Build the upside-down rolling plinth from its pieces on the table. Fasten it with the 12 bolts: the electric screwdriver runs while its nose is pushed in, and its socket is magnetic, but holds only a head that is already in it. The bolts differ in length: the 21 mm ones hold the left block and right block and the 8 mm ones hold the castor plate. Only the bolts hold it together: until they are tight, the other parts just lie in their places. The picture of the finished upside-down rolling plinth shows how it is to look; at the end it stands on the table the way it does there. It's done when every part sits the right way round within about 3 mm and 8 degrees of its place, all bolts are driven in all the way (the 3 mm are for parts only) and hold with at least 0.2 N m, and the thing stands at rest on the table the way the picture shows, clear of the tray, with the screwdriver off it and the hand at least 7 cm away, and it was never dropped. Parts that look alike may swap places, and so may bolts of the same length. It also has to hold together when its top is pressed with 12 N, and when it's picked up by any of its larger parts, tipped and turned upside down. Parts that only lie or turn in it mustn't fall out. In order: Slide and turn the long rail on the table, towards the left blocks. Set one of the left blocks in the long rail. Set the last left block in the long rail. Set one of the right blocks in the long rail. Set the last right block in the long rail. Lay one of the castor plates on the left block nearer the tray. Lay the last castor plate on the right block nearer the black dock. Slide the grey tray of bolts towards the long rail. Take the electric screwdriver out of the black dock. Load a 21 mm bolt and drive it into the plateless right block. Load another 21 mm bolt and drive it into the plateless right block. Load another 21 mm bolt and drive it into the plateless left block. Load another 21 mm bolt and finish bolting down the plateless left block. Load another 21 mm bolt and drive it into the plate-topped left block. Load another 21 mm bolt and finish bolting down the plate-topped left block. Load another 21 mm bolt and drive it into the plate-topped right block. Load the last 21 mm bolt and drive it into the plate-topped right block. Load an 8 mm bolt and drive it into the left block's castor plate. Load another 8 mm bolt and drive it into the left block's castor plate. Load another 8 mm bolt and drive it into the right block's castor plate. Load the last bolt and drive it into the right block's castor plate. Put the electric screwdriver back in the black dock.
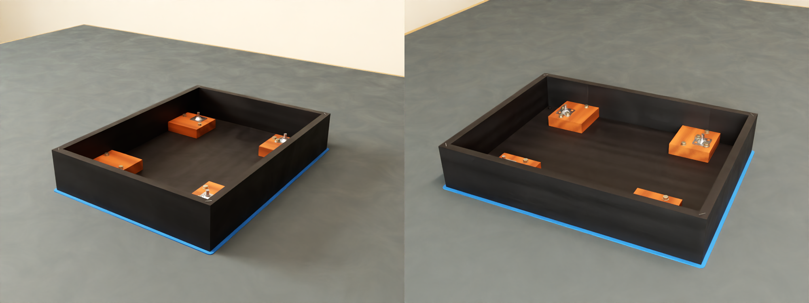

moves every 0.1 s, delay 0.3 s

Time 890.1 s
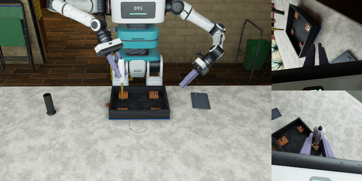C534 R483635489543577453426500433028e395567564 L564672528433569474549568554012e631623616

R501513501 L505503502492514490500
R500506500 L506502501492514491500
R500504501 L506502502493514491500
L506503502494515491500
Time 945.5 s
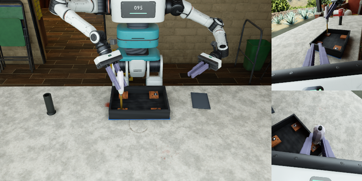C534 R484646483543577452426500433028e399570561 L572650520423527443440499580014e632619632

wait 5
R500500500
R500501500500499499500
R500502501
R499503500
R500503500
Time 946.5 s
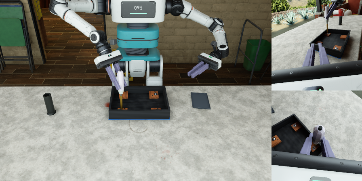C534 R484646483543577452426499433028e399570561 L572650520423527443440499580014e632619632

R500502500
hold
hold
R500500500
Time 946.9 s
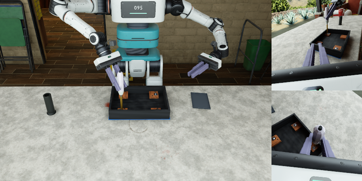C534 R484648483544576453427500432028e399571560 L572650520423527443440499580014e632619632

hold
hold
R500500500
R500501501
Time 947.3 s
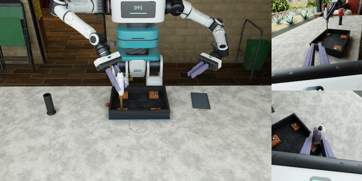C534 R484648483544576453427500432028e399571560 L572650520423527443440499580014e632619632

R500501501
hold
R500500500
hold
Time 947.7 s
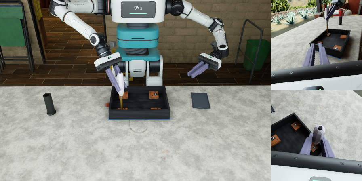C534 R484649484544576453427500432028e399571560 L572650520423527443440499580014e632619632

R500499500
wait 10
R500501501
R500504501e502498499
R499506501
R499508501
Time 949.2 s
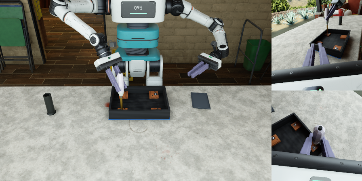C534 R484649483544576453427500432028e399572560 L572650520423527443440499580014e632619632

hold
hold
hold
hold
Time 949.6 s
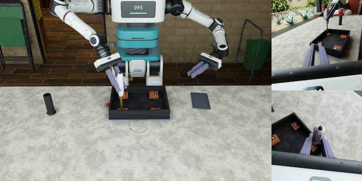C534 R483650484544576452427500432028e399571560 L572650520423527443440499580014e632619632

R500506500
hold
hold
R499506500
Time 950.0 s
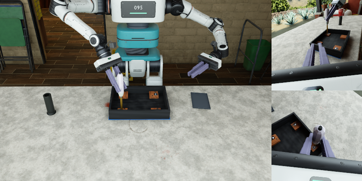C534 R483650484544576452427500432028e399571560 L572650520423527443440499580014e632619632

hold
hold
hold
hold
